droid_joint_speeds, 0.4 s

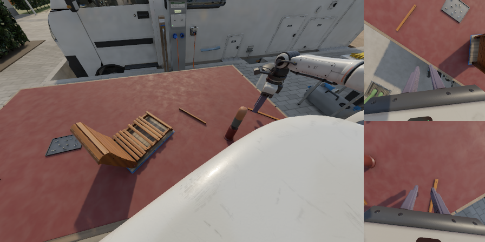R joints 93 97 -107 77 -87 77 -42, 302 -667 63, 0 1 -100, 37 -93 -1, 43. L joints 136 73 -121 112 -73 99 56, 380 373 258, 0 0 -100, 34 -94 0, 32. Torso joints 332. Base. Head -35 50. Camera 133 -44 537, 53 -37 -77, -57 -82 0

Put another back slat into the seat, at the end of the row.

[-0.04, 0.04, -0.17, -0.57, 0.25, -0.15, -0.70, 0.66, 0.01, 0.00, -0.01, 0.00, 0.00, -0.01, 0.00, 0.75, 0.001, 0.000, 0.000, 0.000, 0.00, 0.00]
